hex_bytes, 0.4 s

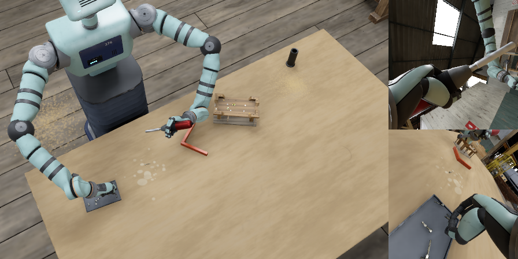R -355 1466 573, 1 100 -1, 93 0 36, 0, tips 15 34 90, 16 45 91, 6 38 53. L -107 1320 771, -43 18 -89, 45 89 -3, 0, tips 12 -34 102, 17 -39 103, 5 -35 101. Base. Camera 1492, 0 86 52, 100 0 0

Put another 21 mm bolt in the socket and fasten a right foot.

AF2A5975279C76C526FFF800800800800800800800800800800800800800800800FFF800800800800800800800800800800800800
